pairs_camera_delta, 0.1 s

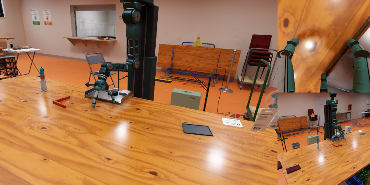R -258 62 1194, -6 94 33, 40 -28 87, 148, tips 0 -84 153, 69 40 154, -74 42 152. Base. Camera 494, 5 -94 -34

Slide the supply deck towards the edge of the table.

position x=+6 y=-2 z=+12 rotation rx=+0.7 ry=+2.6 rz=+0.2 thumb thumb_x=+0 thumb_y=-1 thumb_z=-1 index index_x=+4 index_y=+2 index_z=-2 middle middle_x=+0 middle_y=+0 middle_z=+0
